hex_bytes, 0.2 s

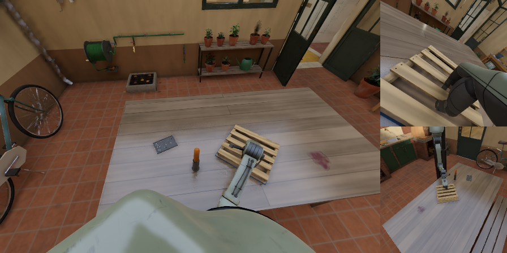R 340 787 437, 1 100 1, 59 -1 81, 16, tips 20 32 148, 21 80 150, 8 54 76, -13 51 68. Base. Head 50 50. Camera 845, 0 77 64, 100 0 0

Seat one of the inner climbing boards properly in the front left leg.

800800800800800800FD57FD7F28007FB80D801800800800800800800800800800800800
